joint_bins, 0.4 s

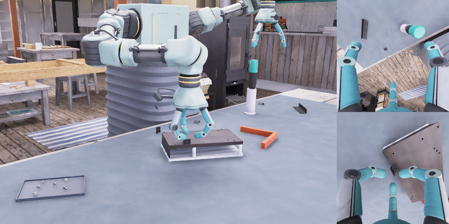R joints 74 45 -75 79 -137 110 84, 565 -330 69, 0 1 -100, -5 100 1, 32, tips 0 -24 132, 20 12 133, -20 12 133. L joints 129 65 -108 120 -108 121 -77, 374 330 295, -1 0 -100, 0 -100 0, 142, tips 0 82 147, 71 -41 147, -71 -41 147. Torso joints 311. Base. Camera 1189 -981 389, -71 65 -26, 67 74 1

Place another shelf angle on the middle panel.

140 145 126 174 131 146 131 59 128 128 128 128 128 128 127 128 128 128 128 128 128 128 128 128 255 128 128 128 128 128 128 128 128 128 128 128 128 128
